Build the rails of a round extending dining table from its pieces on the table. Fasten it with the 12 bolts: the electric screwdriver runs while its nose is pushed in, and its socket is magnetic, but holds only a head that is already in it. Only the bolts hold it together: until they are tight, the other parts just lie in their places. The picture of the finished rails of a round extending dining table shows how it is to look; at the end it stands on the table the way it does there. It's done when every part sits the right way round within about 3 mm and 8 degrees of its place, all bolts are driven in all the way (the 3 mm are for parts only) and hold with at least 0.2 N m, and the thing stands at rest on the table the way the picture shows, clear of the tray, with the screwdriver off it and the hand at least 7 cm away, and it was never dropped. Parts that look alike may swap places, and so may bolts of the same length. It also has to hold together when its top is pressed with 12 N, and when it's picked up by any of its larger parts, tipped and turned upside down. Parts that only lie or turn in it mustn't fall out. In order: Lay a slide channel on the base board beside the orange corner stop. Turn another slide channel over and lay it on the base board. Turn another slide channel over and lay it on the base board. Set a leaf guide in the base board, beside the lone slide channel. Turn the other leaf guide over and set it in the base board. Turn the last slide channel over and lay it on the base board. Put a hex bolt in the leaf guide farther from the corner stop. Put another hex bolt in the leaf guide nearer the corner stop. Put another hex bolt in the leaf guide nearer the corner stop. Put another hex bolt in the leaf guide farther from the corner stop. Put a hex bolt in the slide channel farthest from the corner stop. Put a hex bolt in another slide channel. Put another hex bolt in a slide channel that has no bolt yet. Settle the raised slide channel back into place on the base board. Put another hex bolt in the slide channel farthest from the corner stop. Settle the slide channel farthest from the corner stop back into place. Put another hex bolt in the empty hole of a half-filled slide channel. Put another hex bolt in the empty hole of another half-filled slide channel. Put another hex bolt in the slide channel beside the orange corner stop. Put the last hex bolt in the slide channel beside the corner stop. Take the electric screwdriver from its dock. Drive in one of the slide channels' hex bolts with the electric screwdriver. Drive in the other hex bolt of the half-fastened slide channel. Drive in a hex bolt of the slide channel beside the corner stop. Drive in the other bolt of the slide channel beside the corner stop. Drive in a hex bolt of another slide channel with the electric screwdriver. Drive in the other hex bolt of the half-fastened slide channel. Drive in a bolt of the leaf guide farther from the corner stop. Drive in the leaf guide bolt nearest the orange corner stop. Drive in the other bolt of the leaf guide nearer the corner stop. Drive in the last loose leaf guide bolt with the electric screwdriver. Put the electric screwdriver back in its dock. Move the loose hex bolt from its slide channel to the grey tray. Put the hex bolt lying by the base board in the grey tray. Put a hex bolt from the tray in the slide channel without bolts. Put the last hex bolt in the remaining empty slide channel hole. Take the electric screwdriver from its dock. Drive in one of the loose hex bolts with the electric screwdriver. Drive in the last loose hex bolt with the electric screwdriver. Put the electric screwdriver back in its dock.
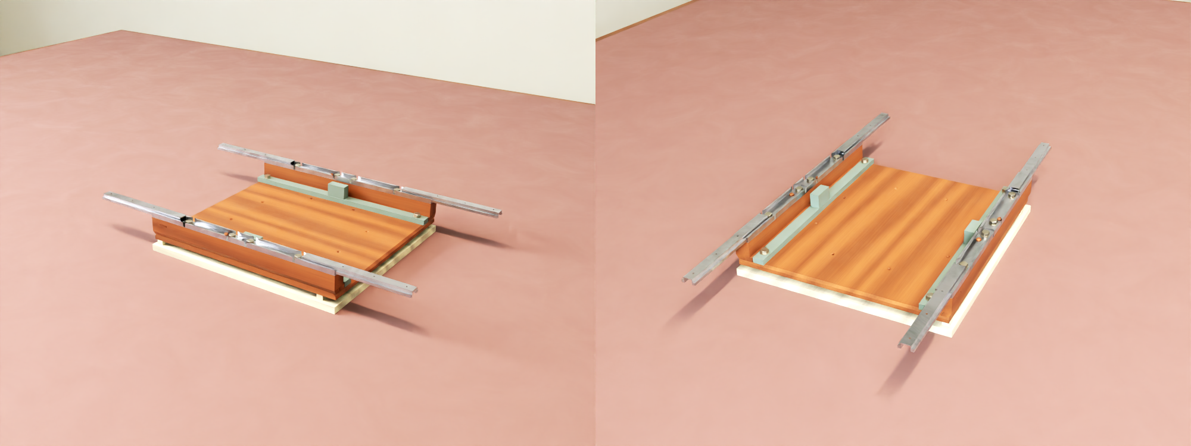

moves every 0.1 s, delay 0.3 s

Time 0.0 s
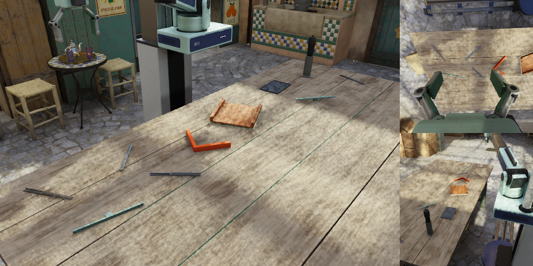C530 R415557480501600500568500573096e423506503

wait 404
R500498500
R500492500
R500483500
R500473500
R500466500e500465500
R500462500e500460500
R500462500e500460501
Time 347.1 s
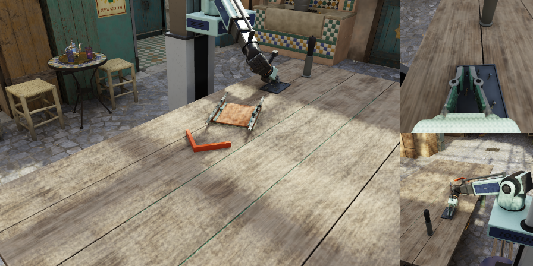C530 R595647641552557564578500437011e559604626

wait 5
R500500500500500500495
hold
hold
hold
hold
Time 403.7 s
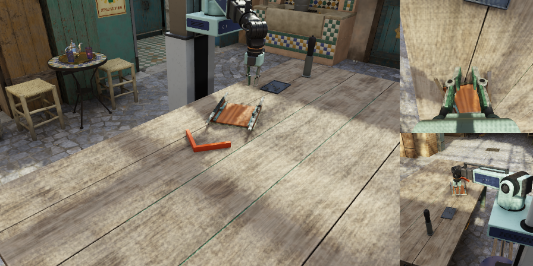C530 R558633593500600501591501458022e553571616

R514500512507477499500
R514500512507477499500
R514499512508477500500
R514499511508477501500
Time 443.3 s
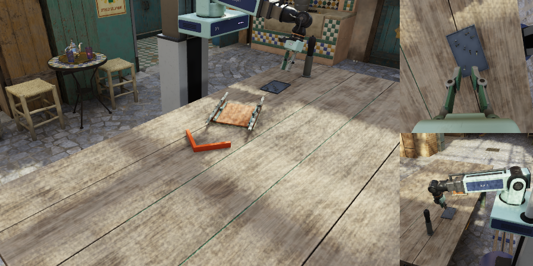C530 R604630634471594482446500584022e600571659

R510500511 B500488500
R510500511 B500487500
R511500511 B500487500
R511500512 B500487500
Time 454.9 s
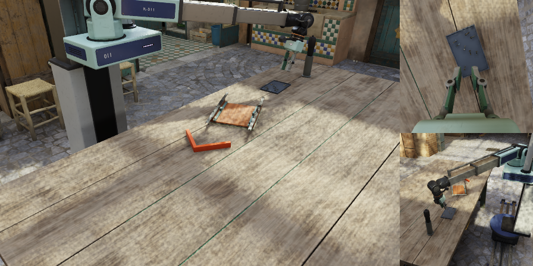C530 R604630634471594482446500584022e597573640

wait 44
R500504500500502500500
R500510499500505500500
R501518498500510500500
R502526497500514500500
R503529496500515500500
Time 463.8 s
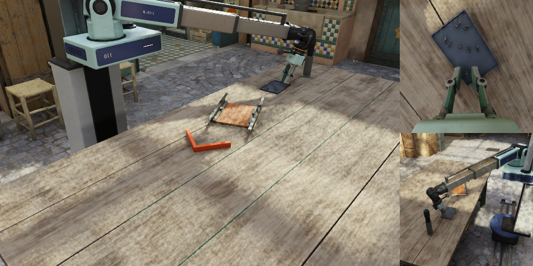C530 R605645633468594489468500595019e600587635

R500501500
R500503500500499499500
R501505501500498499500
R501506501
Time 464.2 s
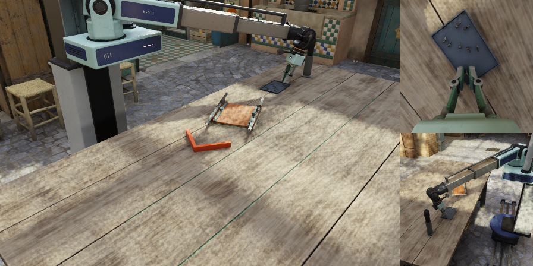C530 R605645633468594489468500595010e600587635

R501506501
hold
hold
hold
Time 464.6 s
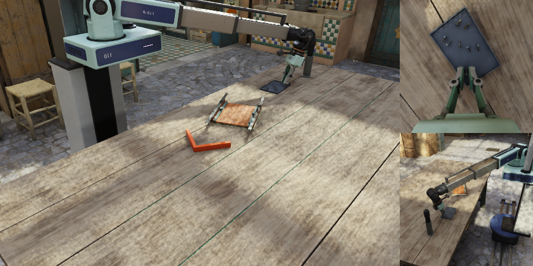C530 R605646633468594488466500594010e599588636

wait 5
R499500501
R498500502
R498500504
R498500505
R498501505
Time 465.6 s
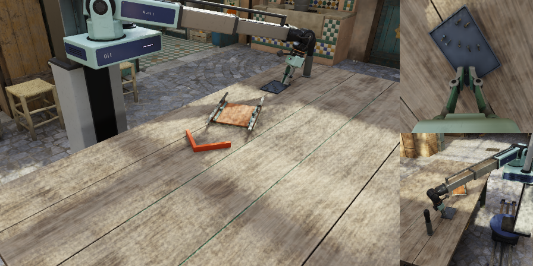C530 R605647633469594488466500594010e599589636

R498501505
R498501504
hold
R499500501500499500500
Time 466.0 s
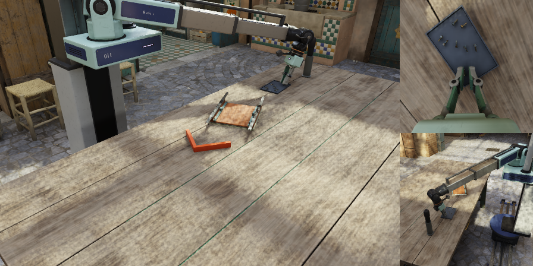C530 R604647635469594488466500594010e599589637

R500500499500498500500
R500500499500497500500
R500500499500496500500
R500500500500496500500
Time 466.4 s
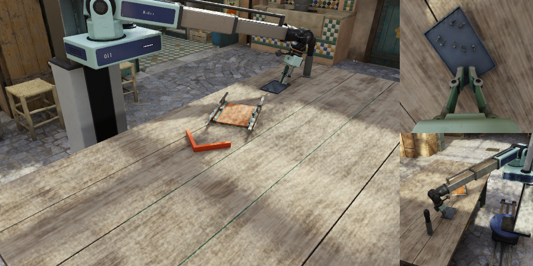C530 R604647636469594488466500594010e598589638

R500499500500496500500
R501499499500496500500
R501499499500496500500
R501500499500496500500
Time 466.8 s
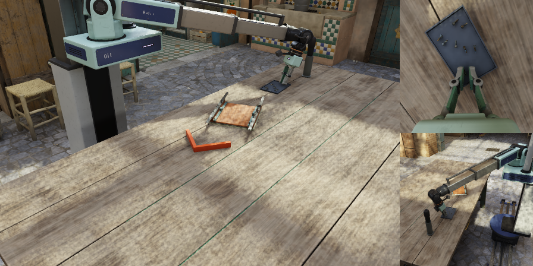C530 R604647636469594487462500592010e598589638

R500500499500496500500
R500500499500496500500
R500500499500496500500
R500500500500496500500
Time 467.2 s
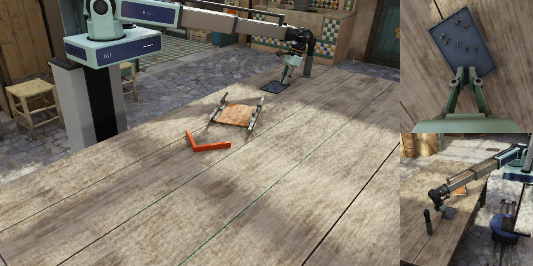C530 R604647635470594486457500590010e598589639

R500500500500496500500
R500500500500496500500
R501500500500496500500
R501500500499496500500
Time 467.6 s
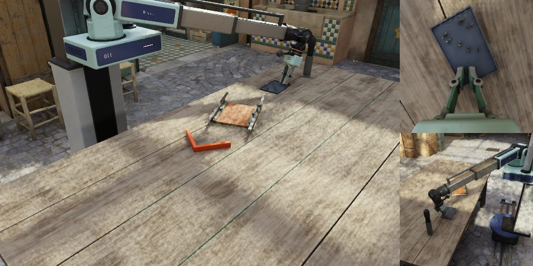C530 R604647635470594484453500589010e598589639

R501499500499496500500
R500499499500496500500
R500499499500497500500
R500500499500497500500
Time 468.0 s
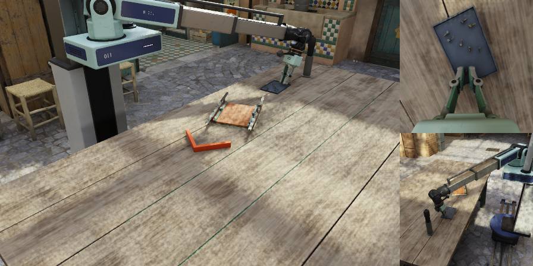C530 R604647635471594483449500586010e597589640

R500500500500496500500
R500500500
hold
hold
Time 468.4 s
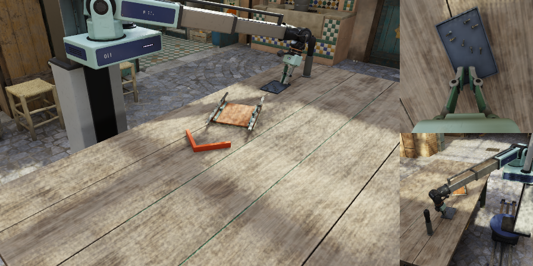C530 R604647635472594481446501584010e597589640

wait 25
R500500500500499500500
R500500500500498500500
R500500501500497500500
R499501501500496500500
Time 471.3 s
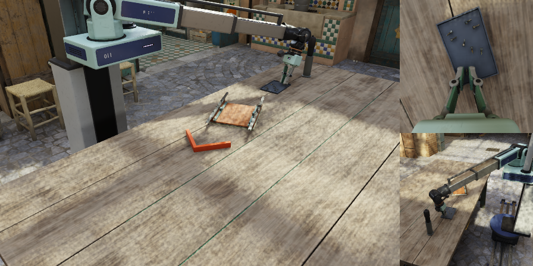C530 R604647635472594481444500583010e597589641

R499501501500496500500
R499501500500496500500
R500502500500497500500
R500504500500498500500
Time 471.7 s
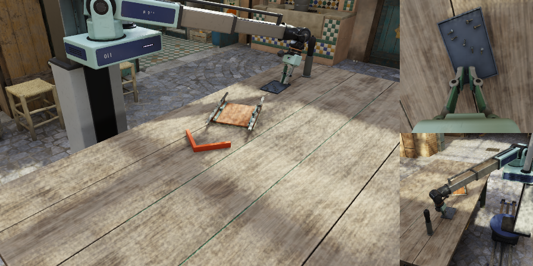C530 R604647635473594480441500581010e596589641

R500505500
hold
hold
hold
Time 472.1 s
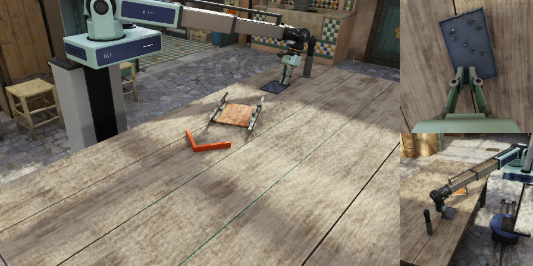C530 R604648635474594479439500579010e596589642

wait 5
R500500500500500500495
hold
hold
hold
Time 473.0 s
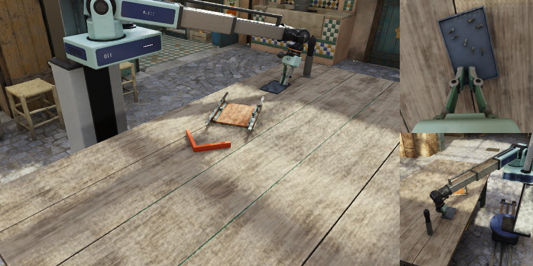C530 R604648635474594479439500579010e596590642

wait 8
R500497500500498500500
R500491500500496500500
R500488500500491500500
R499490500500485500500
